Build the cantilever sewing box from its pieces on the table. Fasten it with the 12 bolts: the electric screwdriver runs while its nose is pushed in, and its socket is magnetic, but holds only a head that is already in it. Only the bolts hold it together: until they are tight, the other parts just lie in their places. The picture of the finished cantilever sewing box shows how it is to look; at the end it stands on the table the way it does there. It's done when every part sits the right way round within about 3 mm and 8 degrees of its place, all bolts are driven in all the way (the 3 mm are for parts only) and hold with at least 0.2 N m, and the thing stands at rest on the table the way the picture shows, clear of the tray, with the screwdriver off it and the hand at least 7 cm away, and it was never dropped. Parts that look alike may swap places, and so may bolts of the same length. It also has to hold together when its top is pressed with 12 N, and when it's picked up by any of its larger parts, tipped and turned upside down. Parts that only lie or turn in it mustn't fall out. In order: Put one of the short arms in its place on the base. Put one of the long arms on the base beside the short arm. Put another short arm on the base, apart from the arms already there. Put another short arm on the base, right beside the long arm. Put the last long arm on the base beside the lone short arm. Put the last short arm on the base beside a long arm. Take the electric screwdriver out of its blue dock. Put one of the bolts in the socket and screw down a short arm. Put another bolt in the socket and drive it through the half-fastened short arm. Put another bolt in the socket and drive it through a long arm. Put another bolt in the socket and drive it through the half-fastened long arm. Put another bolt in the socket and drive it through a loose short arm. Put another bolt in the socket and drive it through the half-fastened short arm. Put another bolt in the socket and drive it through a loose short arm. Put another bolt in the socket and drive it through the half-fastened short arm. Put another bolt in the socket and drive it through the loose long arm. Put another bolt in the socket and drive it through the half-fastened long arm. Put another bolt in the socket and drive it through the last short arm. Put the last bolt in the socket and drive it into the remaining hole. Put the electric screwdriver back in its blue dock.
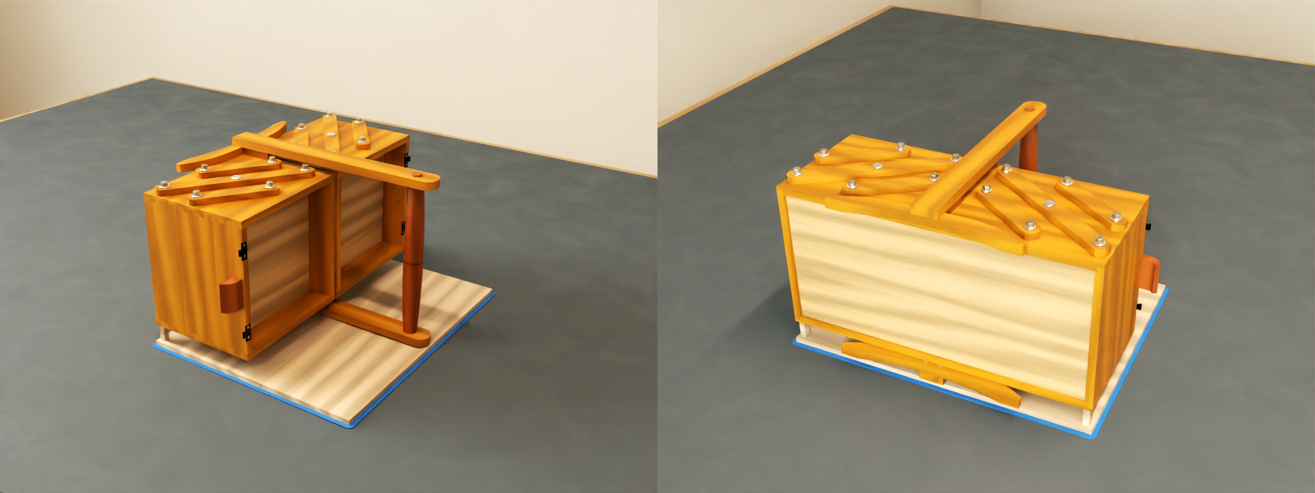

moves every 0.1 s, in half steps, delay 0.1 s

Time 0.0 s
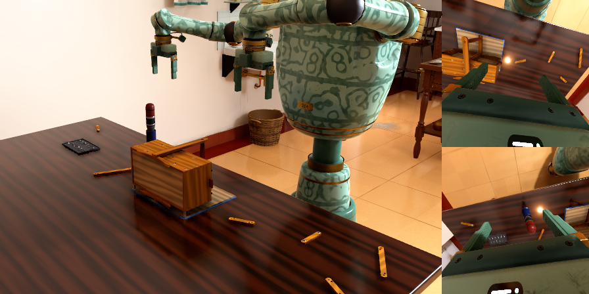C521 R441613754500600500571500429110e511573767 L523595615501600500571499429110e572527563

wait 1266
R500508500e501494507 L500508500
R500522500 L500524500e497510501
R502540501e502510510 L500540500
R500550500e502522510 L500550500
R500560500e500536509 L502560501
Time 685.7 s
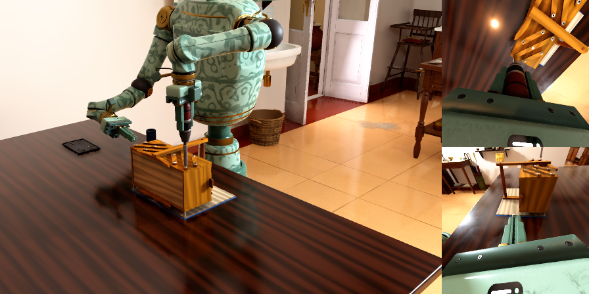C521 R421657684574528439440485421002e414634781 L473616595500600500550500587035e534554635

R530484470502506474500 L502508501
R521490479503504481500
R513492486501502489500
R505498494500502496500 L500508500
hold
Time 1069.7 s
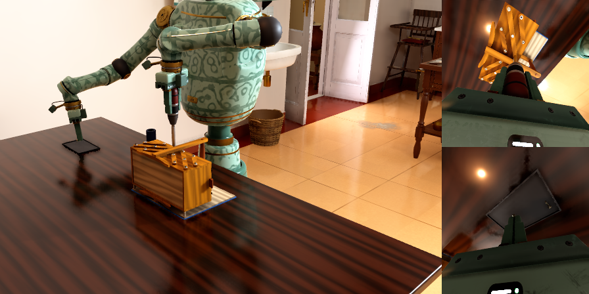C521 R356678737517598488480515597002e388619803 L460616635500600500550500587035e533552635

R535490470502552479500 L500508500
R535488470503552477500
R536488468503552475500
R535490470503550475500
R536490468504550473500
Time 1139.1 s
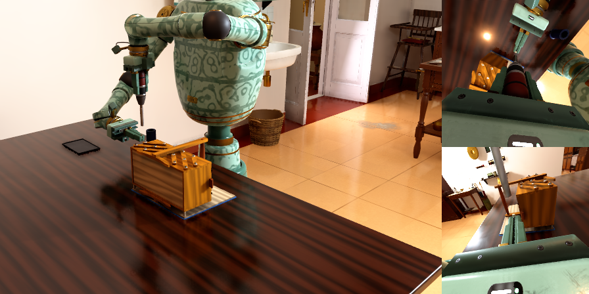C521 R428654677576513436435500424002e402627779 L428611675500600500550500587035e494549644

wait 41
R502496501
R503494499
R503488499
R503484499
R503480499
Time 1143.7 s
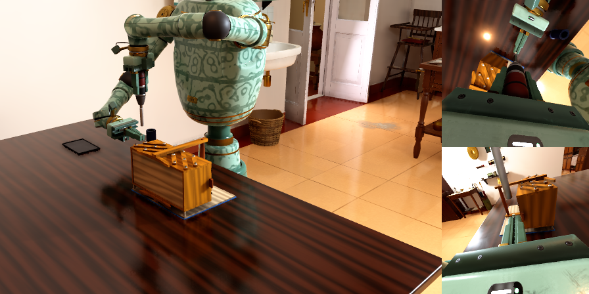C521 R428653677576513436436500424002e401627779 L428611675500600500550500587035e494549644

R504478497
R504480497
R504482497
R503486499
R502488501
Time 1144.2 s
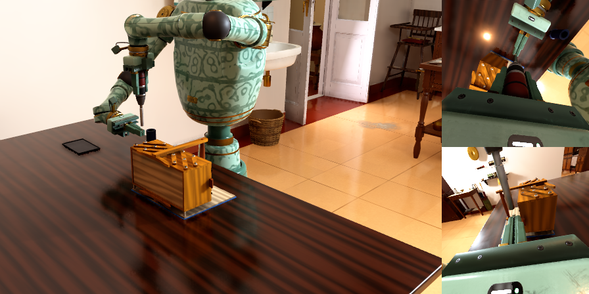C521 R429648676576513436435500424002e400626780 L428611675500600500550500587035e494549644

R502490501
R500492500
R500492500
R501492503
R501492503
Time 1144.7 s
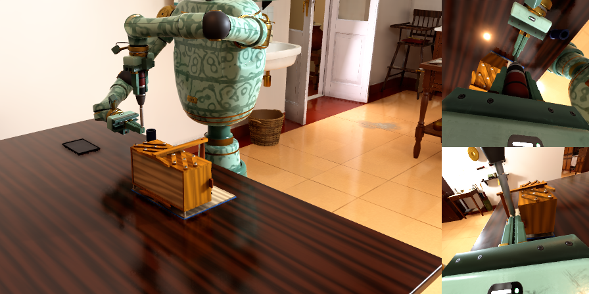C521 R429646676576513436435500424002e399626780 L428611675500600500550500587035e494549644

R501494503
R500492500
R500490500
R500490500
R502490501498500499500
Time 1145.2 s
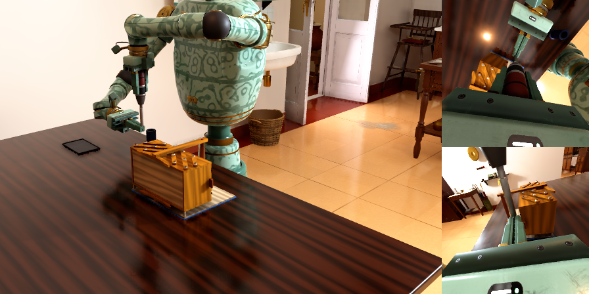C521 R429645676576513436435500424002e398625781 L428611675500600500550500587035e494549644

R502490501
R502490501
R500490500
hold
hold
